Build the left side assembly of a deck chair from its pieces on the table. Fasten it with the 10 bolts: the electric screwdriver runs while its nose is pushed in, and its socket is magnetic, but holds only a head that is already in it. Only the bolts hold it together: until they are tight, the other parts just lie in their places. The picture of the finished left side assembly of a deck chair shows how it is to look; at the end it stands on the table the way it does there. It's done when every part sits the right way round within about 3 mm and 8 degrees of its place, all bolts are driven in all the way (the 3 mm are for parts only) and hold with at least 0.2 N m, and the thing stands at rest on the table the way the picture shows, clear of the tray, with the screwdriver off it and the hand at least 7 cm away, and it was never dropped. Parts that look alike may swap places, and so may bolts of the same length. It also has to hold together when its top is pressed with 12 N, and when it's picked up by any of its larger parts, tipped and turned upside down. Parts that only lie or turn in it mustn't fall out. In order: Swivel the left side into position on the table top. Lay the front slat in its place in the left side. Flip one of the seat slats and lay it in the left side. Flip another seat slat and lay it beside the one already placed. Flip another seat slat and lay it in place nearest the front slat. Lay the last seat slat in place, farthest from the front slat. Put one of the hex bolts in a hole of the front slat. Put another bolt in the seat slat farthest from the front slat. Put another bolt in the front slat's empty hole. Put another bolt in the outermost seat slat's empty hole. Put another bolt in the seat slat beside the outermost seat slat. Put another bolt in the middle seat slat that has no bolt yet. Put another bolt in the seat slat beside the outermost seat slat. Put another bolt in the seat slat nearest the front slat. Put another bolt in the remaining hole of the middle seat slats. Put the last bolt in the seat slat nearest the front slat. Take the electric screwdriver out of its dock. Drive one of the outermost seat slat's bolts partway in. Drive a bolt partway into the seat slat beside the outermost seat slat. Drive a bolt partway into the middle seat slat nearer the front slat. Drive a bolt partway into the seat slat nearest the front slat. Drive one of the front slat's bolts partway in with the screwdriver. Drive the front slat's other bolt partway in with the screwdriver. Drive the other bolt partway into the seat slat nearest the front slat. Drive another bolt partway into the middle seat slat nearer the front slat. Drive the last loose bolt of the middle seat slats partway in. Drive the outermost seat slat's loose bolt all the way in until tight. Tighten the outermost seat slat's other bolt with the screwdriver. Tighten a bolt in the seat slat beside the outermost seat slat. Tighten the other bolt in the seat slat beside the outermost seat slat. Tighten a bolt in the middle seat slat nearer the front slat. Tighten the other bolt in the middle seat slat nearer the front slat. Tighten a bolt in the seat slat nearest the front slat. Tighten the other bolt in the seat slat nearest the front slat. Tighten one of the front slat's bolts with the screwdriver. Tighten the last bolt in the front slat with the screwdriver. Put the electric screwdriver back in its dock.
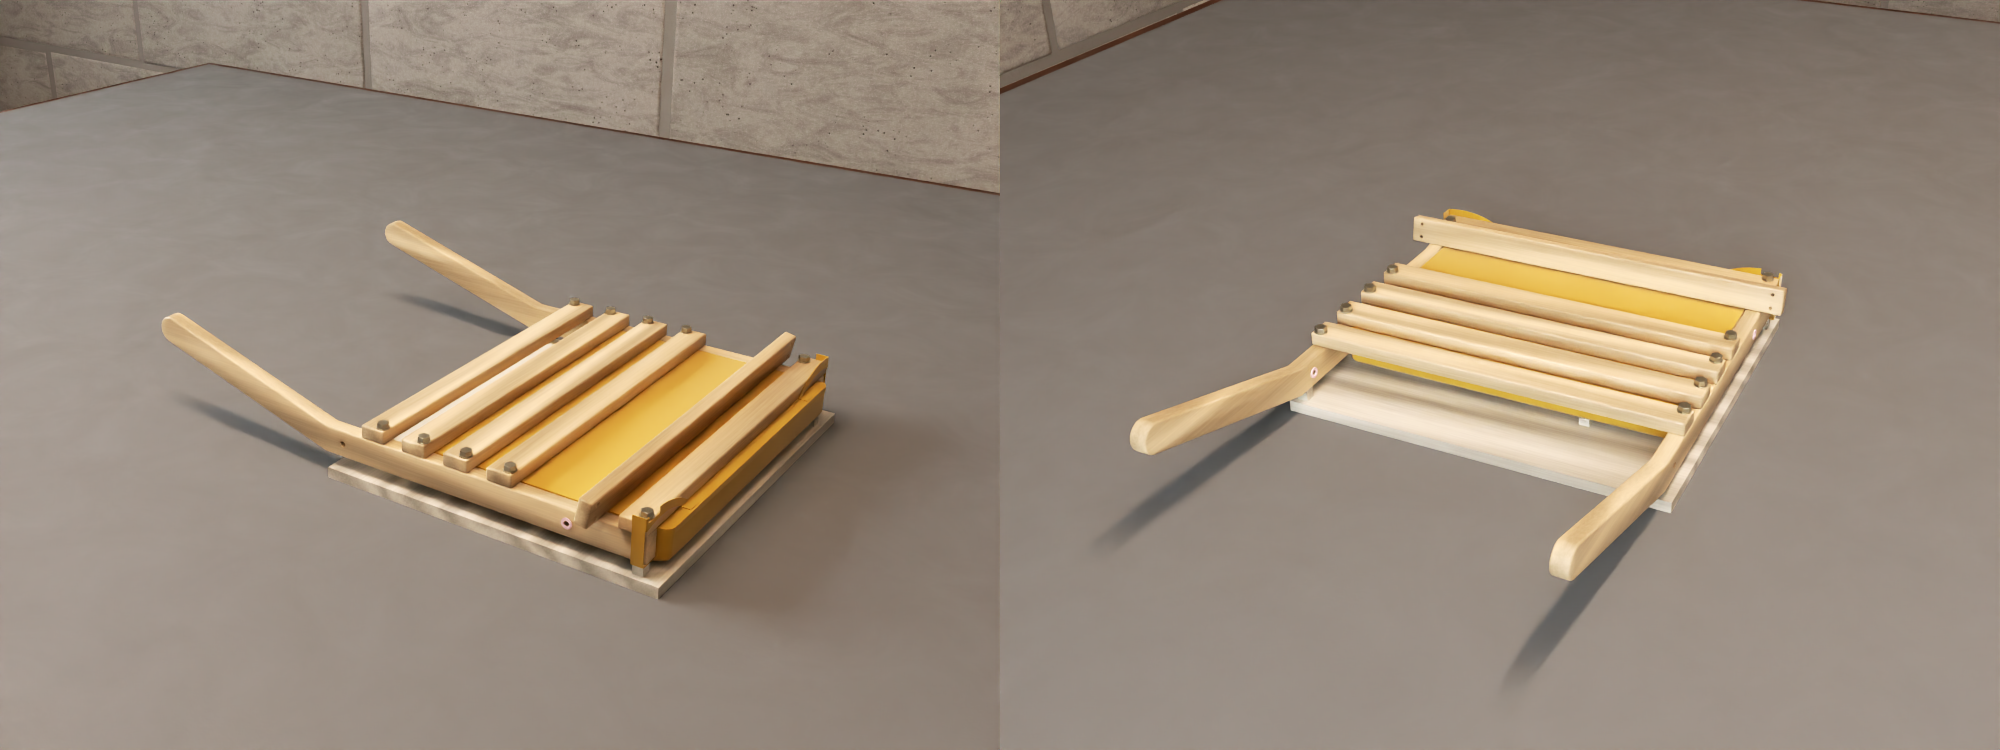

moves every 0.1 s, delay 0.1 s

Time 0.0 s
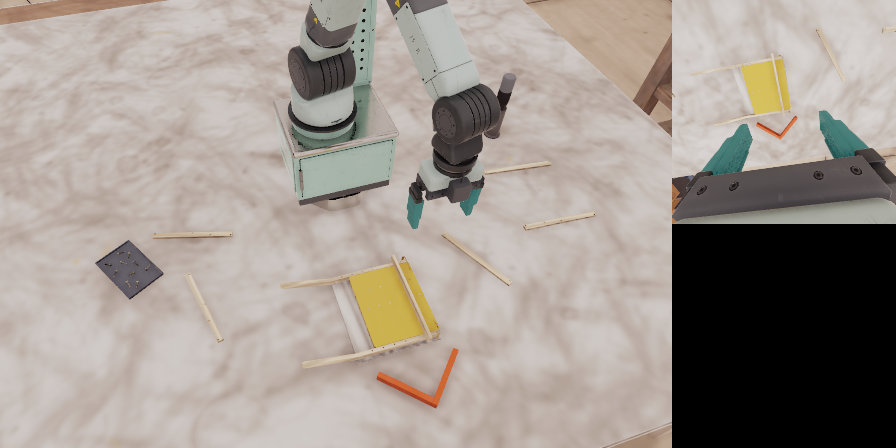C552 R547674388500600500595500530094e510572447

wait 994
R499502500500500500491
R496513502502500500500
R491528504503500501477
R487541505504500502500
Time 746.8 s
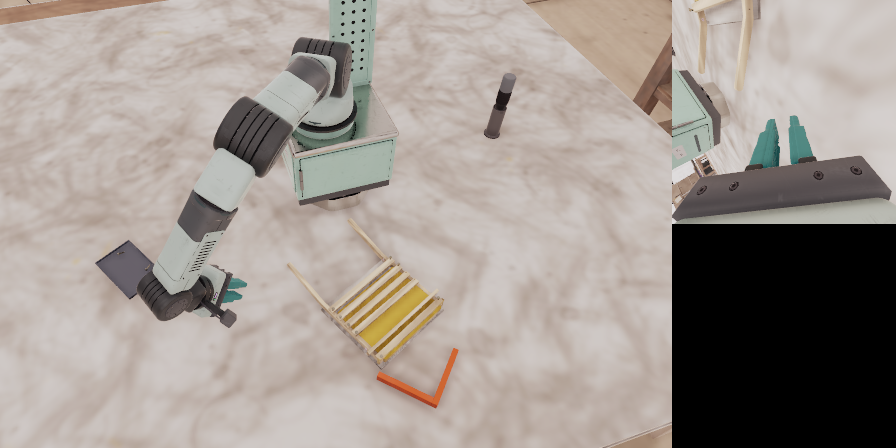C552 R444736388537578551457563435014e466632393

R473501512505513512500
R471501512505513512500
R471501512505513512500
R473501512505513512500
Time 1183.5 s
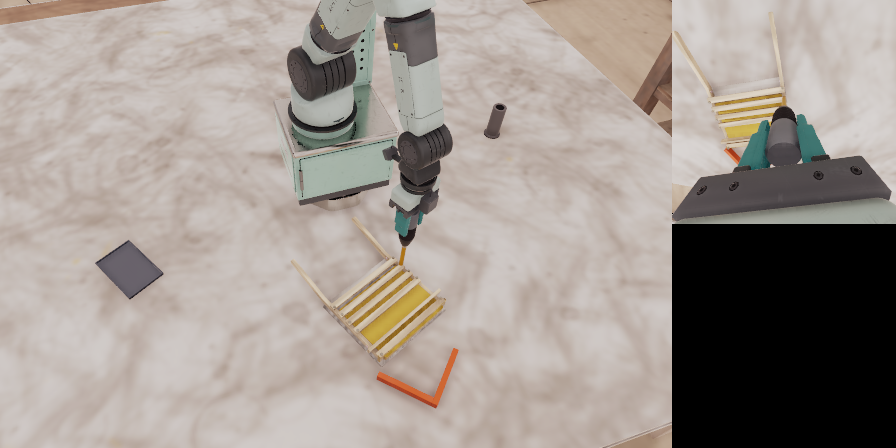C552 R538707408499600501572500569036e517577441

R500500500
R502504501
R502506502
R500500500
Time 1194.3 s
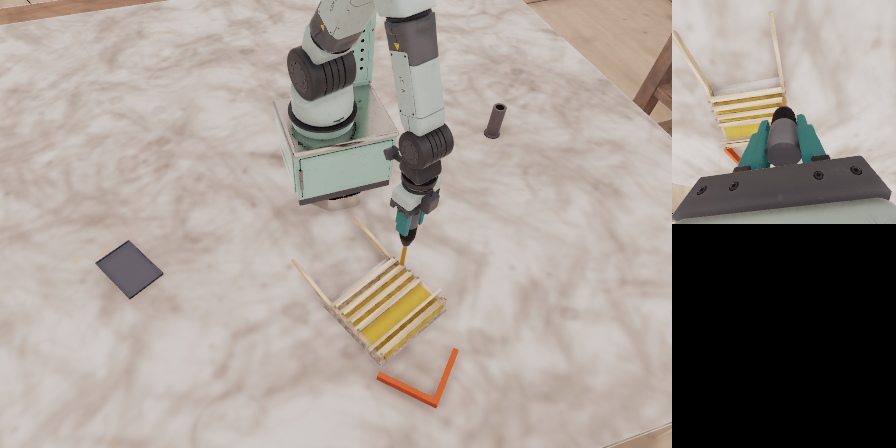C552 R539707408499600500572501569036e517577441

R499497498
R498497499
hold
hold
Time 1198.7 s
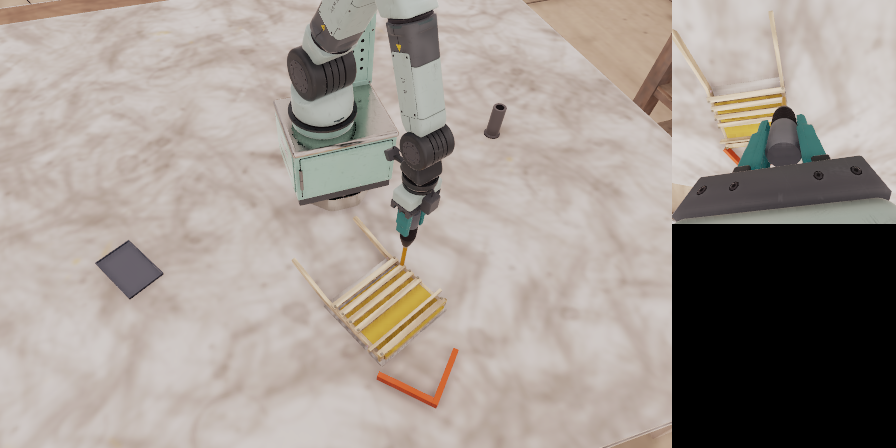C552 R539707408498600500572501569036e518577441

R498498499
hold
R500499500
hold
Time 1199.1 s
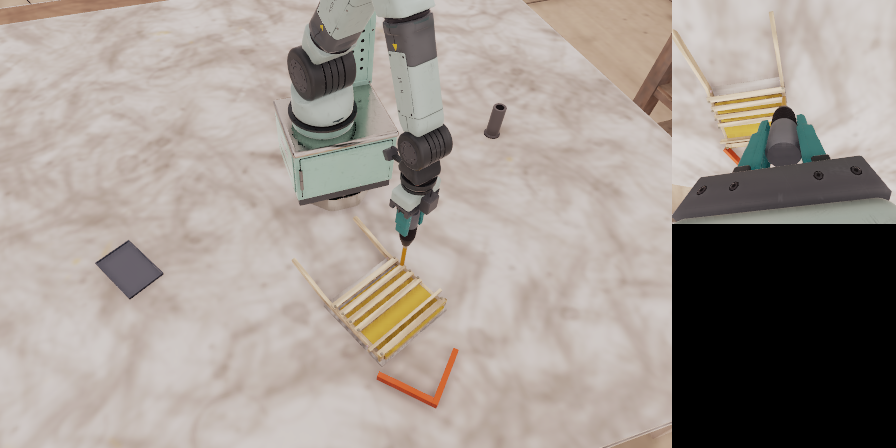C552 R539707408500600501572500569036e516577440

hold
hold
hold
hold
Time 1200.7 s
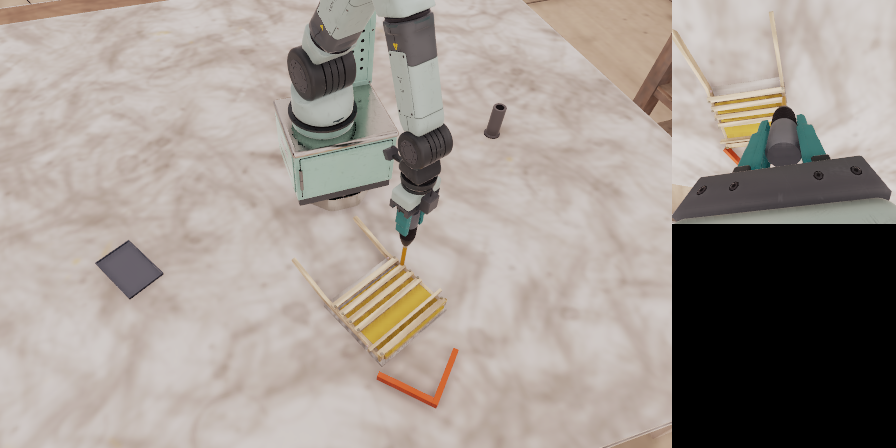C552 R539707408500600501572500569036e516577441

hold
hold
hold
R501499500
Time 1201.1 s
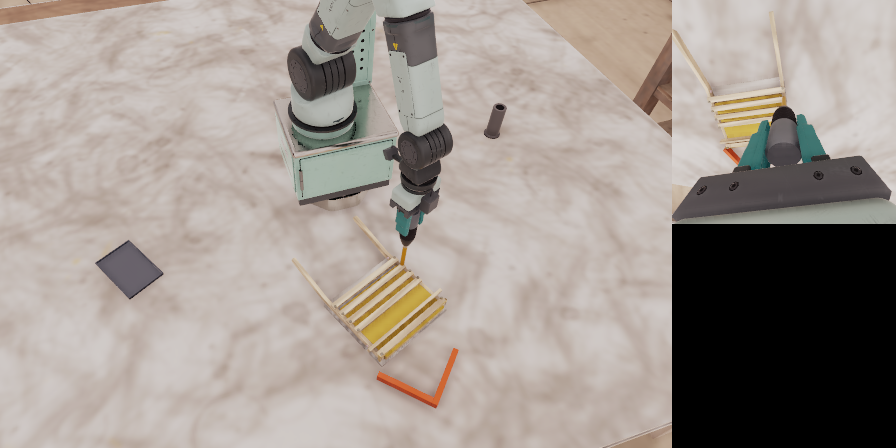C552 R539707408500600501572500569036e516577441

R502500501
R503504502
R502505502
R500500500
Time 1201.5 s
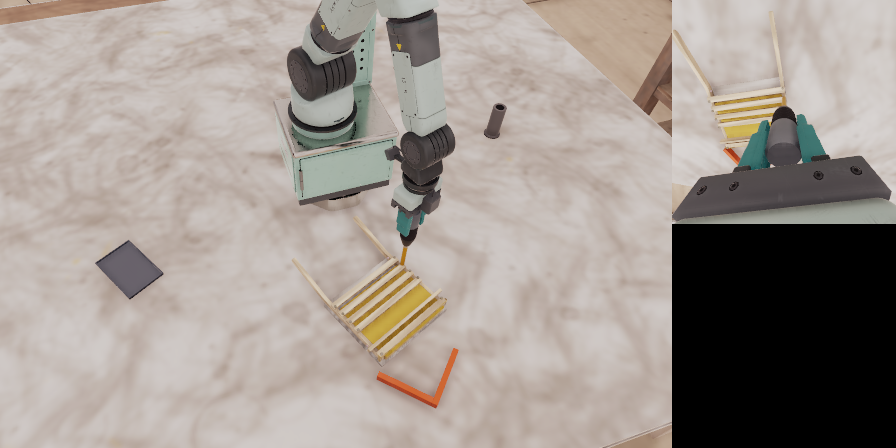C552 R539707408498600500572501569036e518577441

R498497499
R498498499
hold
hold
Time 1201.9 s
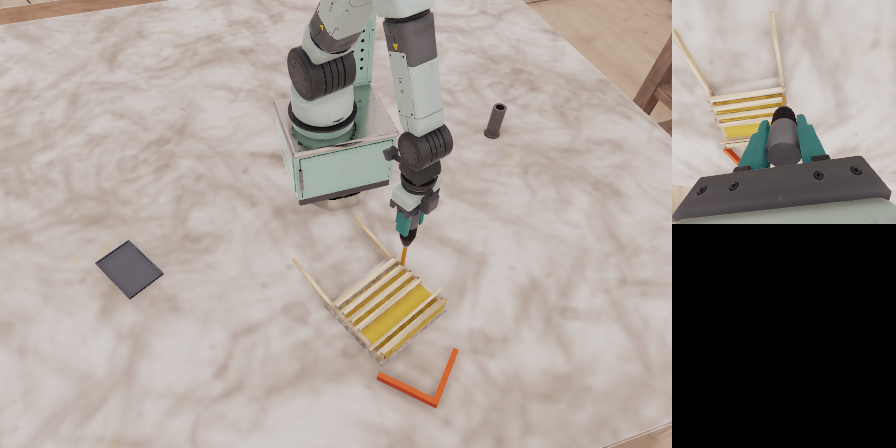C552 R539707408500600501572500569036e516577440

hold
hold
hold
hold
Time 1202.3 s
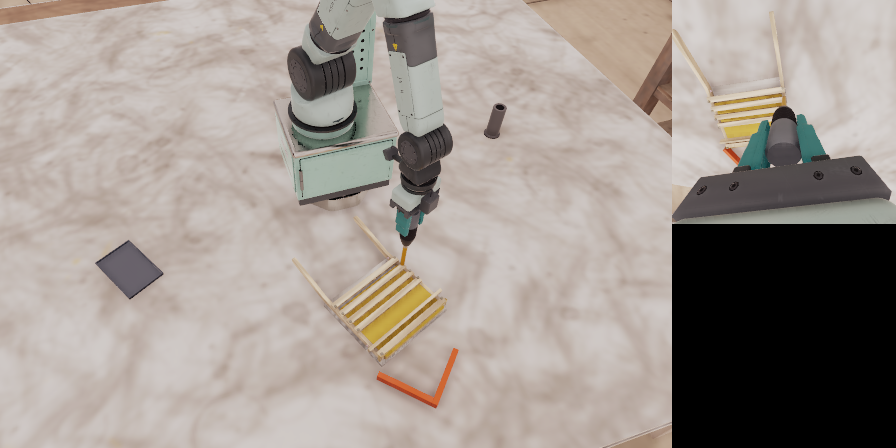C552 R539707408500600501572500569036e516577440

hold
R501499500
hold
R502501501
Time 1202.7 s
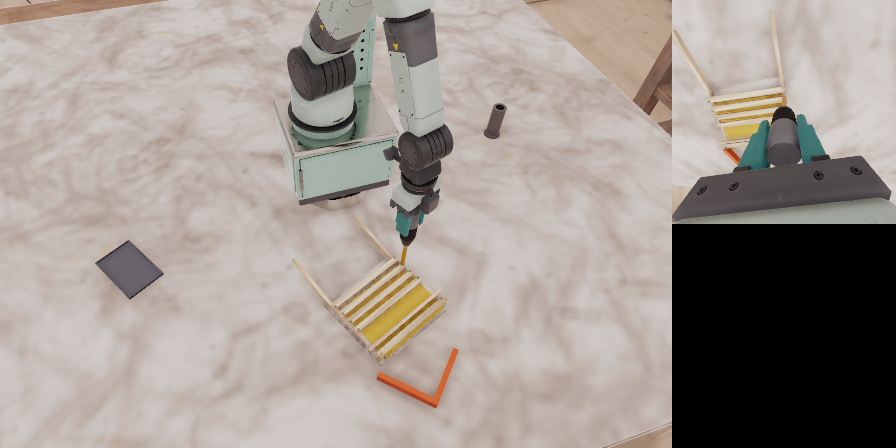C552 R539707408499600501573500569036e516577441

R503505503
R502504502
R499498499
R498496498
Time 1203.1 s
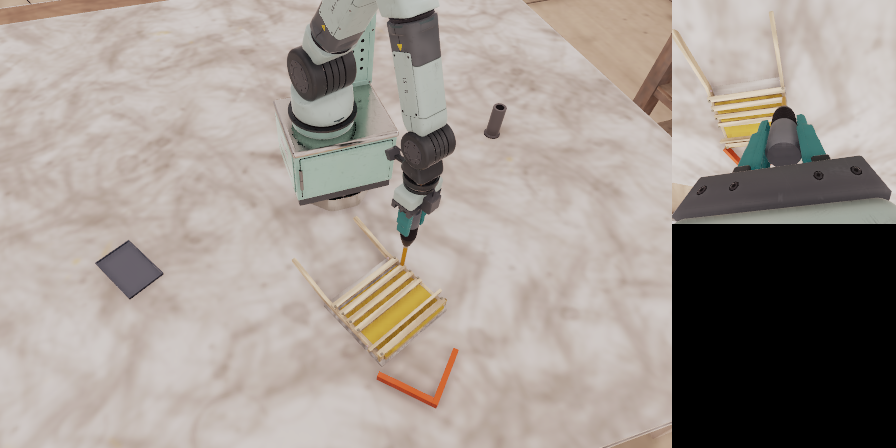C552 R539707408498600500572501569036e518577441

hold
hold
hold
hold
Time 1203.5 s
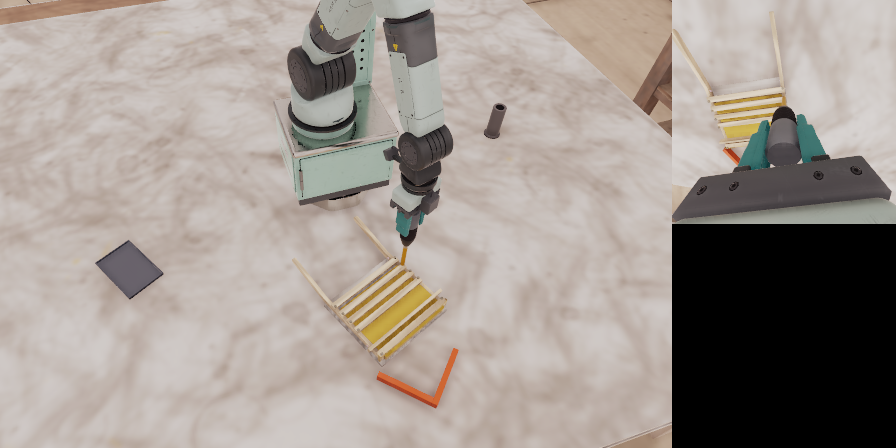C552 R539707408500600501572499569036e516577440

hold
hold
hold
hold
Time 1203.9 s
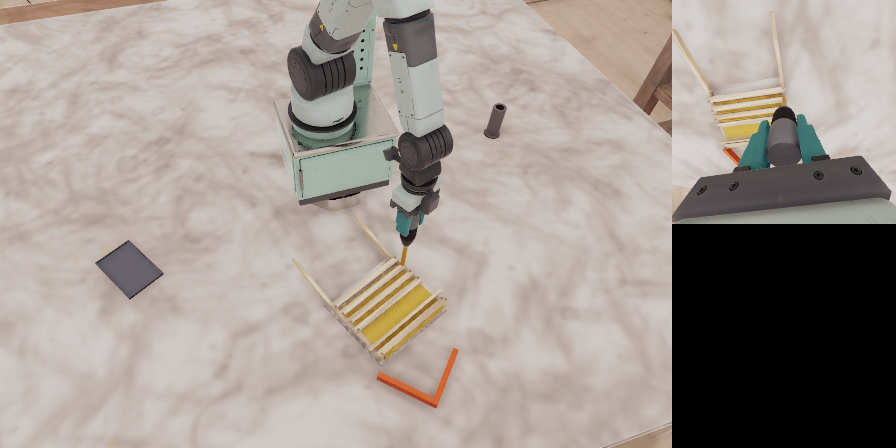C552 R539707408500600501572499569036e516577440

R501499500
R502502501
R503506503
hold
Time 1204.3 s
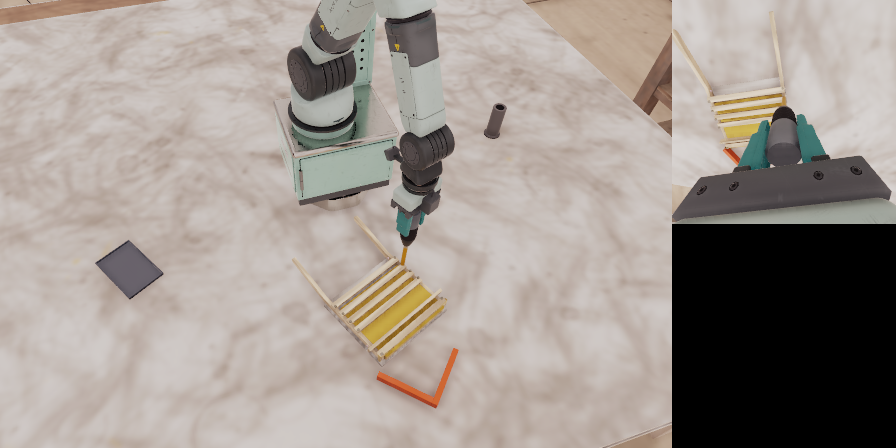C552 R539707408499600501573500569036e517577440

R500500500
R498497499
hold
hold
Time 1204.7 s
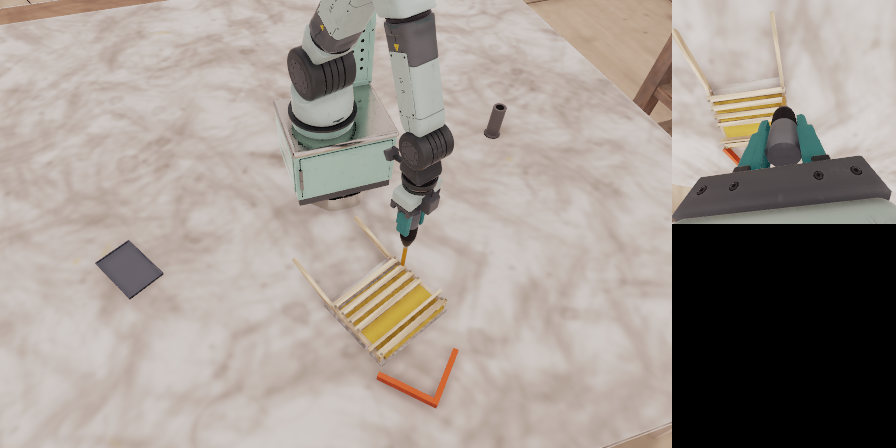C552 R539707408500600501572500569036e517577440

hold
hold
hold
hold
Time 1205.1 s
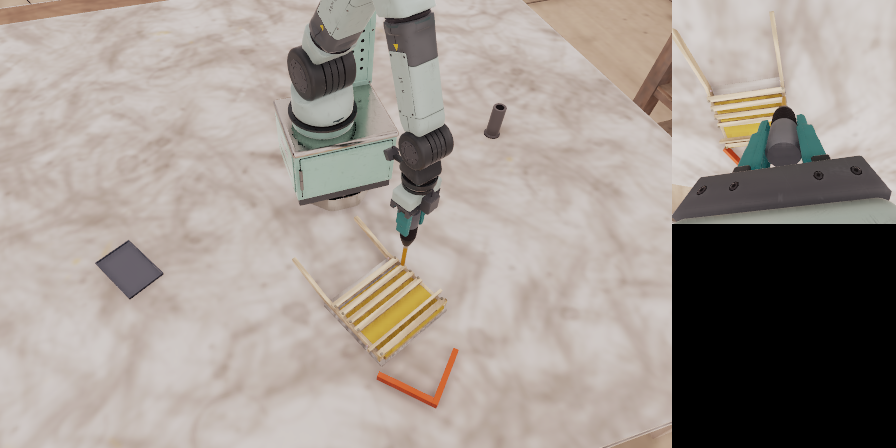C552 R539707408500600501572500569036e517577441

hold
hold
hold
R501500501
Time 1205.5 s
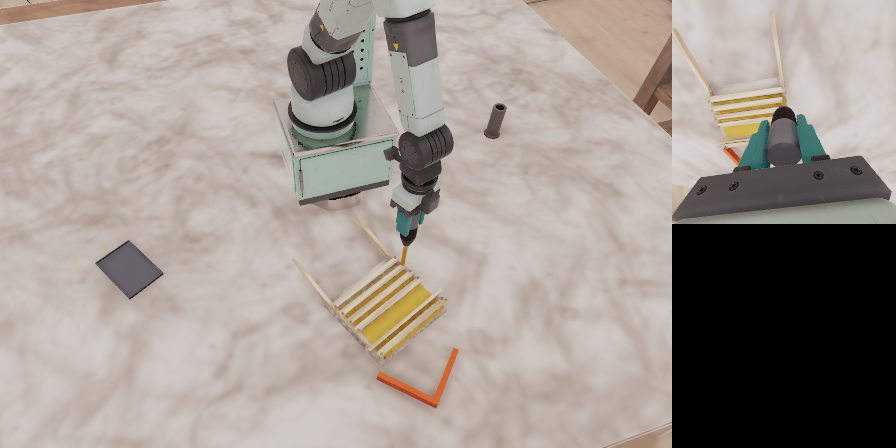C552 R539707408500600501572500569036e517577441

R503503502
R503507502
R501503501
R499497499
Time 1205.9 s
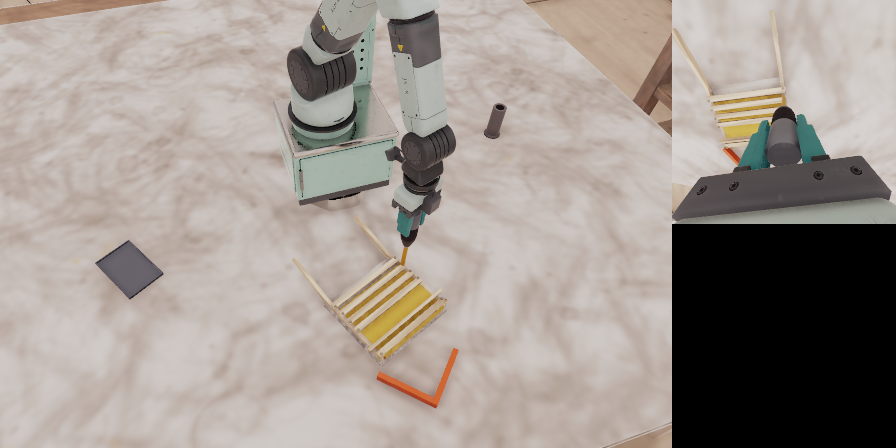C552 R540708408498600500572501570036e518577441

R499497499
hold
hold
hold
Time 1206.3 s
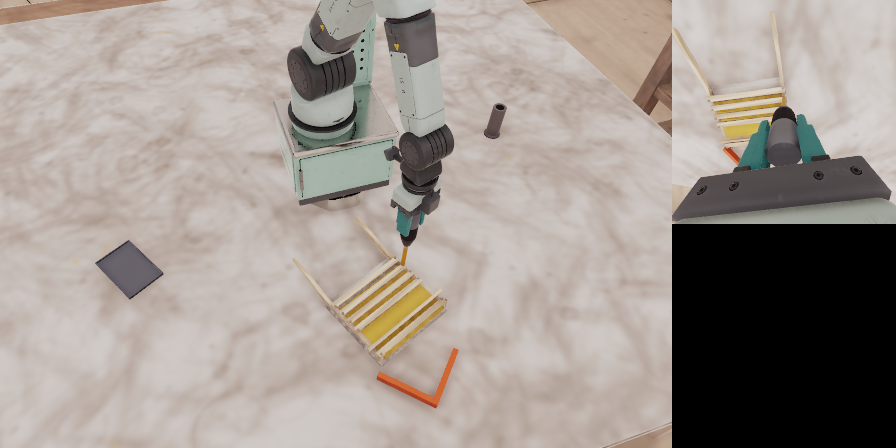C552 R539707408499600501572500569036e517577440

hold
hold
hold
hold
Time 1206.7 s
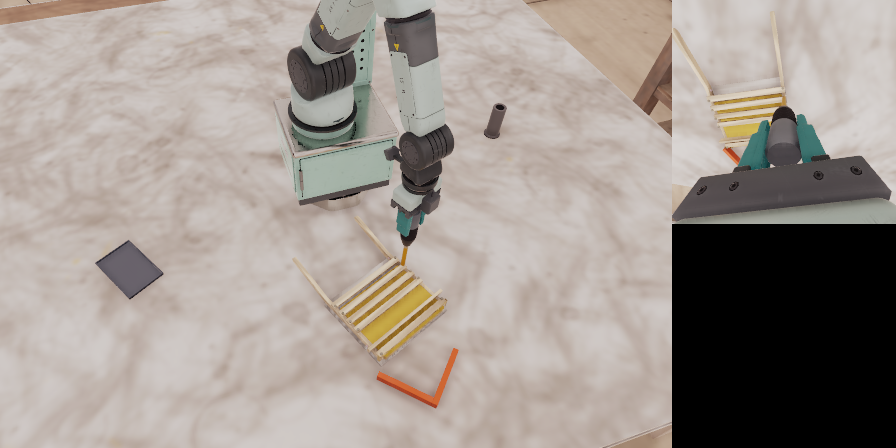C552 R539707408499600501572500569036e517577441

hold
R501499501
R502502502
R503506502
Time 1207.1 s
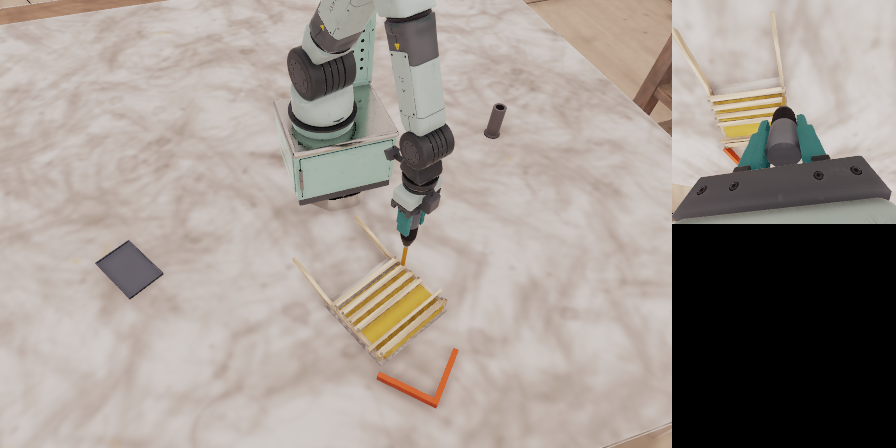C552 R540707408499600500572501569036e517577441

R501505502
R499498500
R498496499
hold
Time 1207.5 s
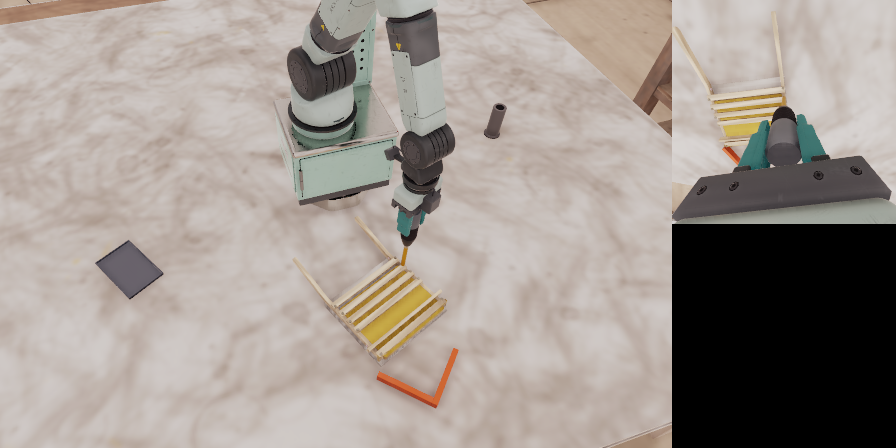C552 R539707408499600500572500569036e517577441

hold
hold
hold
hold
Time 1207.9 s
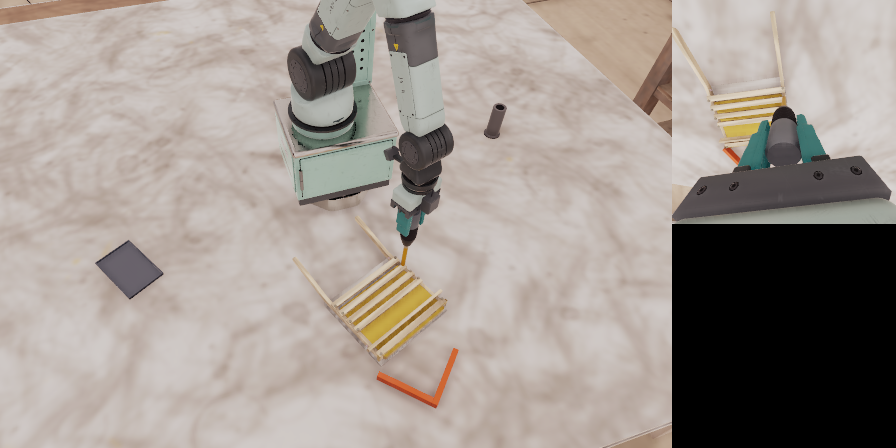C552 R539707408500600501572500569036e517577441

hold
hold
hold
R500499501
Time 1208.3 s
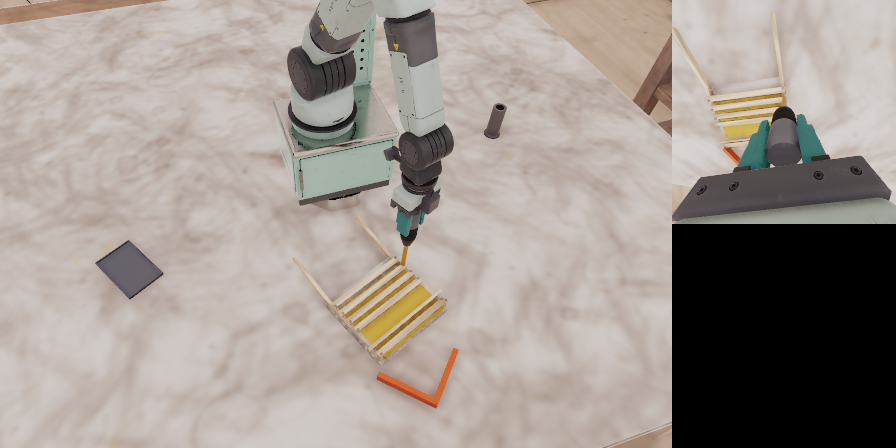C552 R539707408500600501572500569036e517577441

R501500501
R502503502
R503507503501500500500
R501503501
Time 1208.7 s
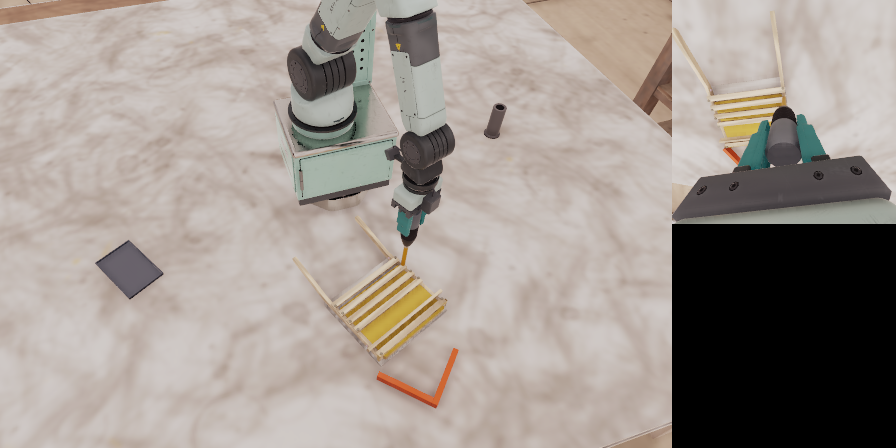C552 R540707408499600500572501569036e517577441

R499497500
R498497500
hold
hold
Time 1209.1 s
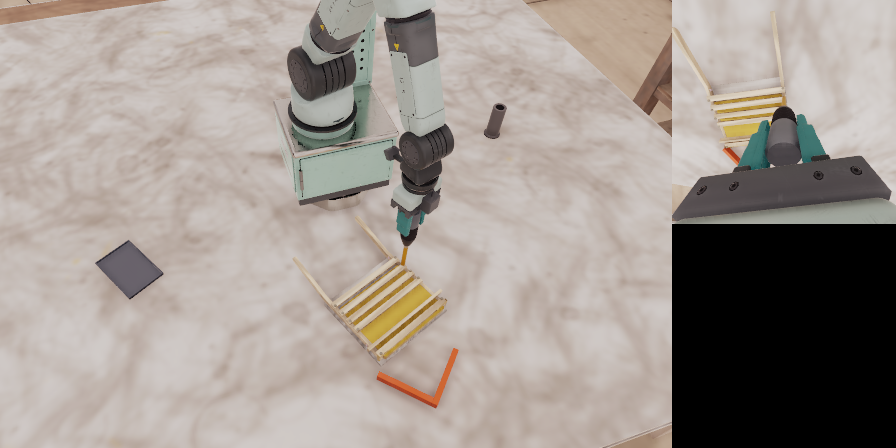C552 R539707408500600501572500569036e517577441

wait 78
R500499500
R500497500501500500500
R496497497503500497500
R492497492507500494500
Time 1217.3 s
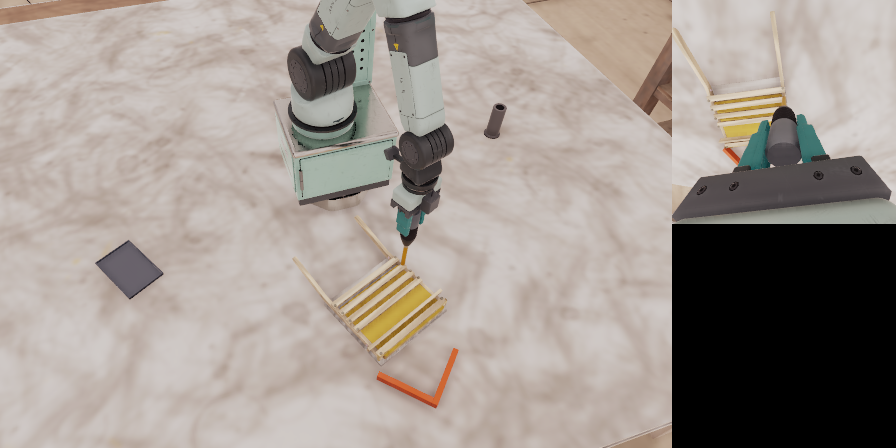C552 R539706408499600501572500569036e516577441

R491498490508500493500
R491499491506500493500
R492499492504500494500
R493499493504501496500
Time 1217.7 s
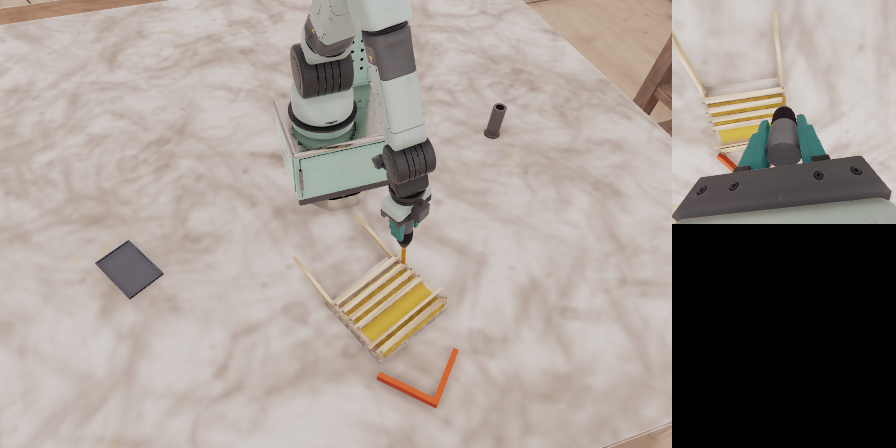C552 R535706404511599513571483568036e505579432

R494500494504501496500
R494500494503500496500
R495500494503500496500
R495501494504500496500
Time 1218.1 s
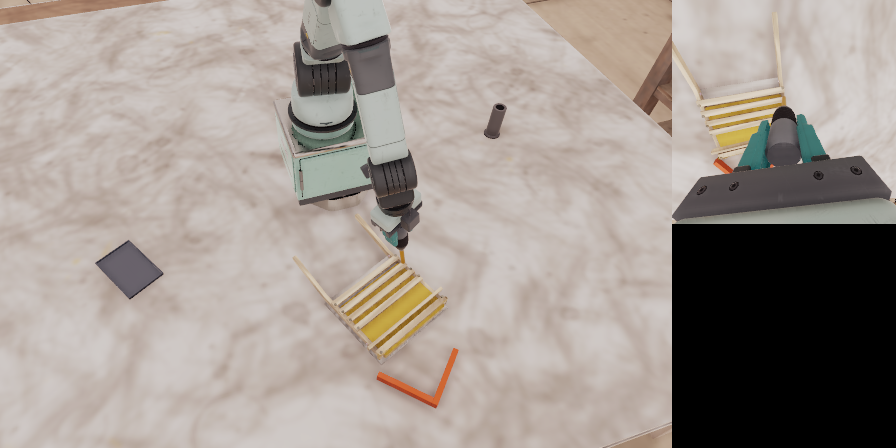C552 R533706402517597519570475567036e501580428

R494502494504500496500
R494502494504500496500
R494501494503500495500
R494501495503500495500
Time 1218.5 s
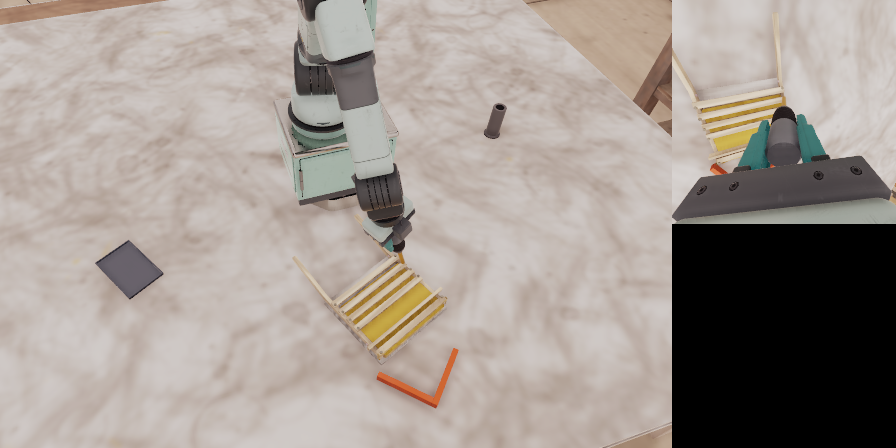C552 R531708400523594525568466565036e496584423

R496500496502500497500
hold
R499495498500501501500
R498490497499501501500
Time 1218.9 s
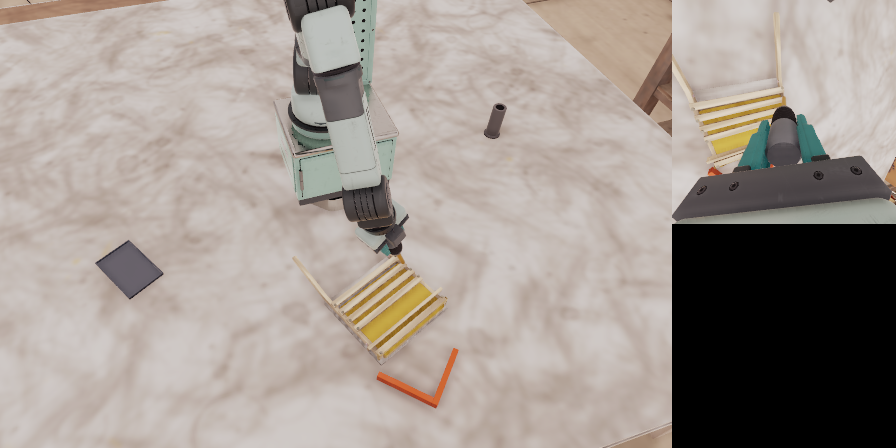C552 R529708398527592529566460563036e493585421

R492488492497502504500
R485488487494503507500
R481489481493503509500
R478491478493503509500
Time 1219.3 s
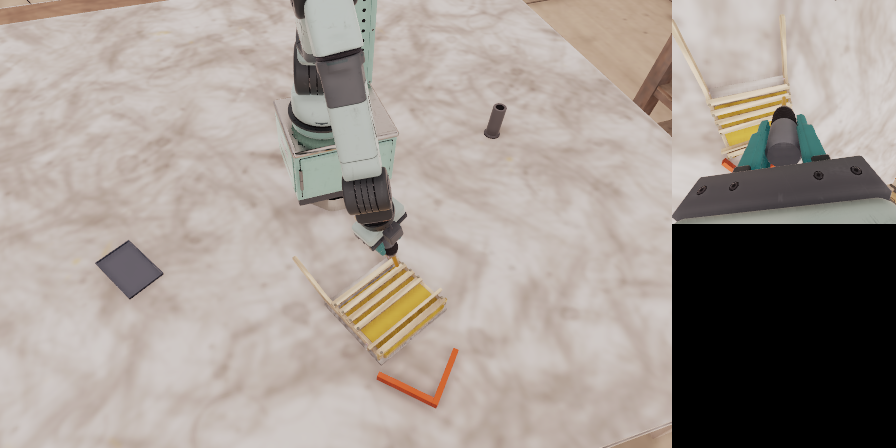C552 R526704395522595523571468563036e494582425

R476494476492502509500
R475498476492501508500
R475500476493500507500
R475500474493500507500
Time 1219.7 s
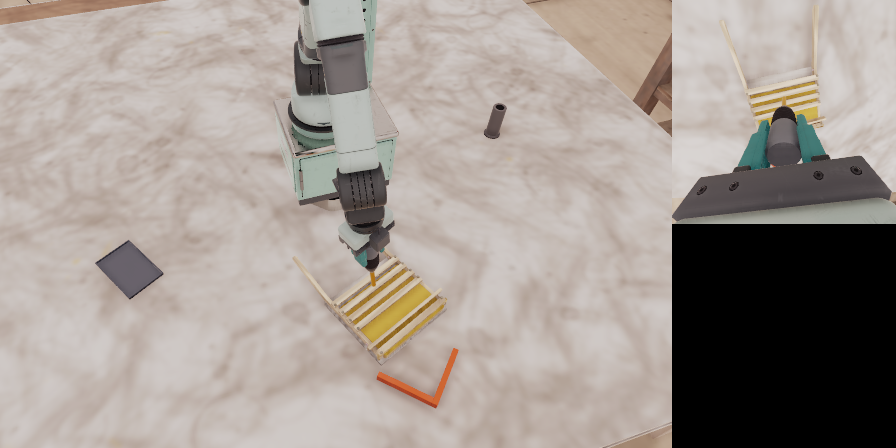C552 R514702383509599510576487564036e496580427

R479500478494500506500
R483500482495500505500
R490500489497500503500
R496499496
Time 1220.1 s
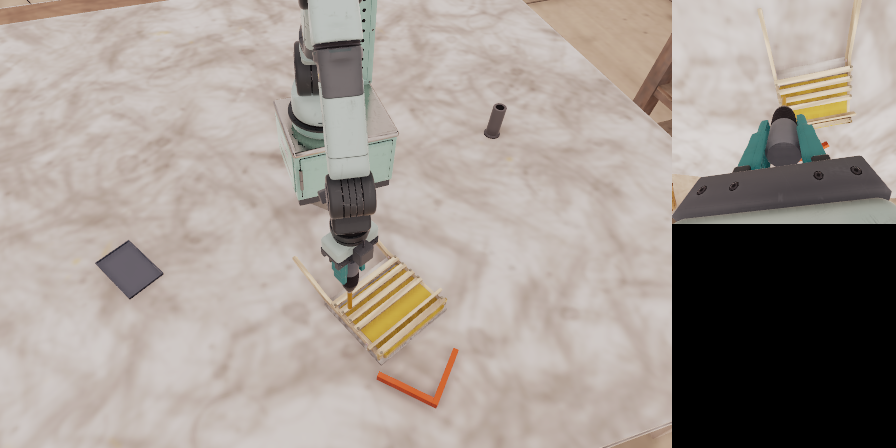C552 R506702375501600502576498564036e497581426

hold
R500499500
hold
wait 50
R498502503
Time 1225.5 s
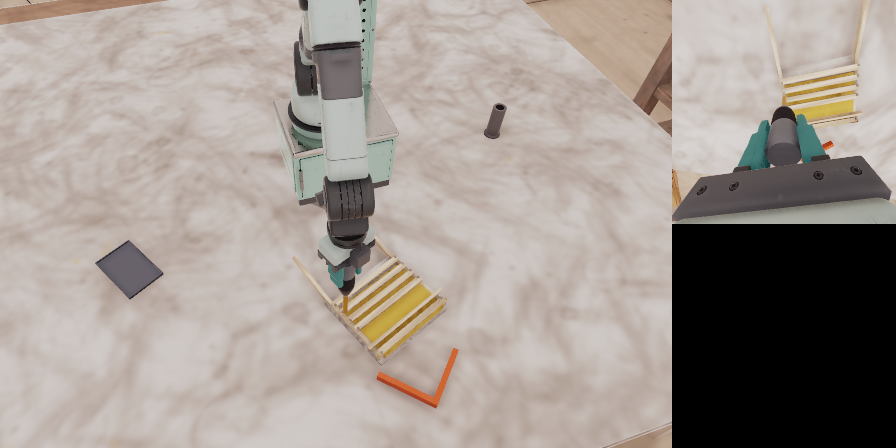C552 R505702374500600501576499564036e497582426

R497505506
R497506506
R498505504
R499503501
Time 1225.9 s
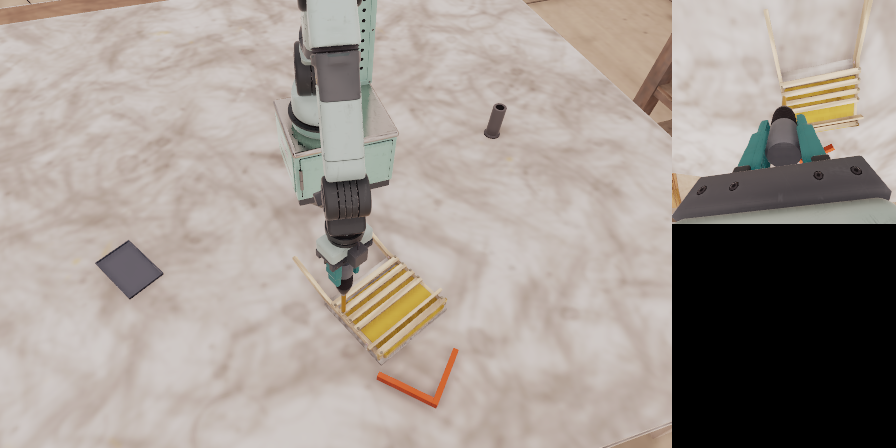C552 R504705376500600501576499564036e497582425

R500502501
hold
R500501500
R499503499
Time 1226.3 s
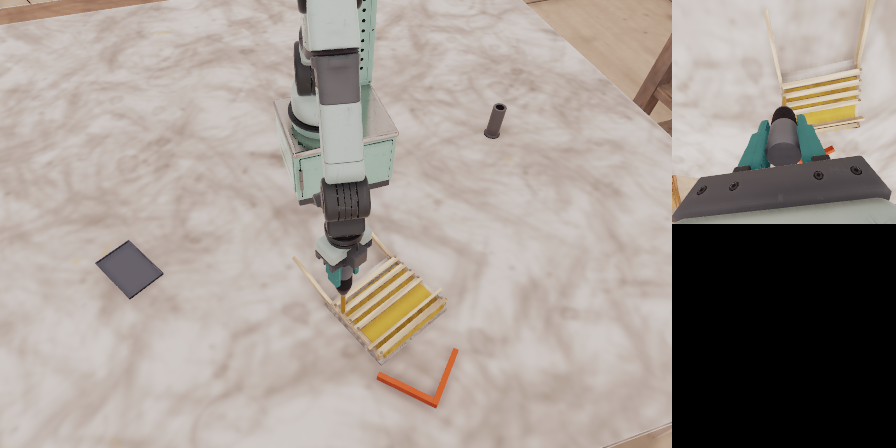C552 R504706376500600501576499564036e497582425

R498506498499500500500
R499503499
R501498501
R502496500
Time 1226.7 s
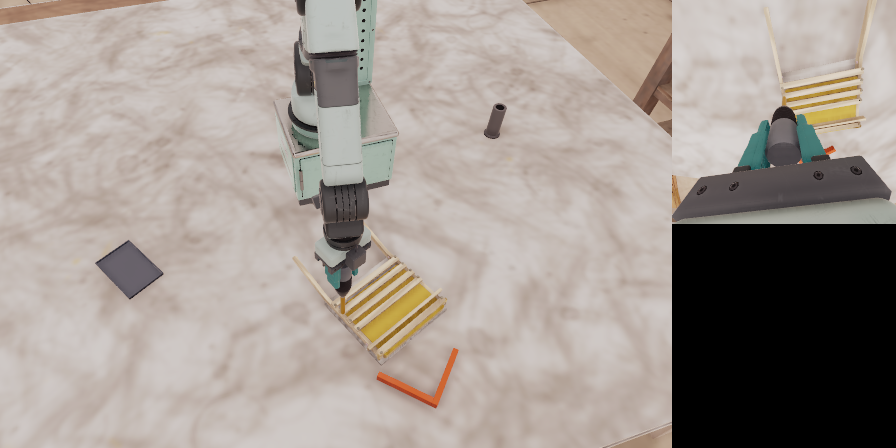C552 R504706376500600501577499564036e497583424

R501496500
hold
R500498500500500500500
hold
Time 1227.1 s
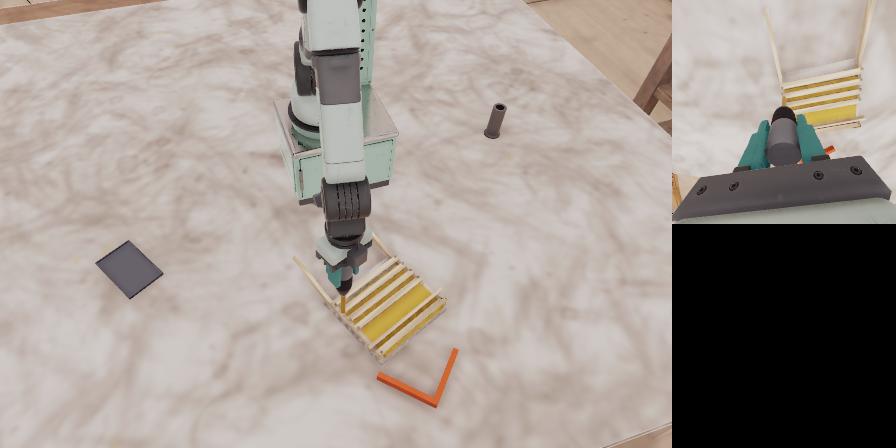C552 R504706376500600501576500565036e497582425

hold
hold
hold
hold
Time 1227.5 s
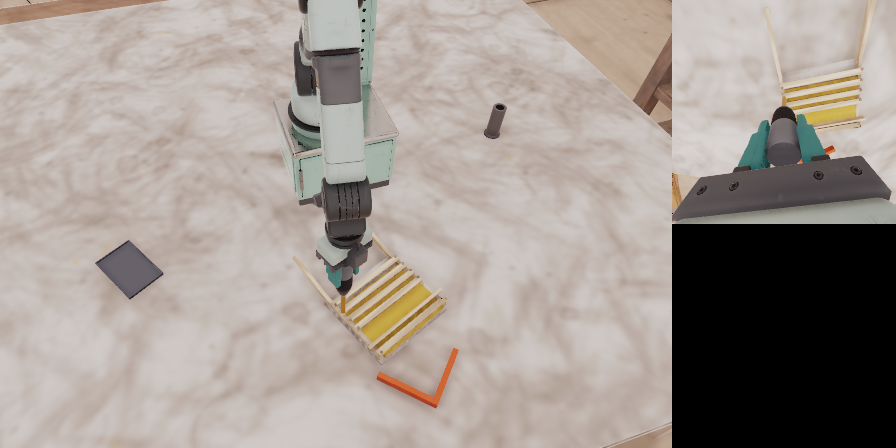C552 R504706376500600501576500565036e497582425

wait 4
R500500499
R499503498
R498506498
hold
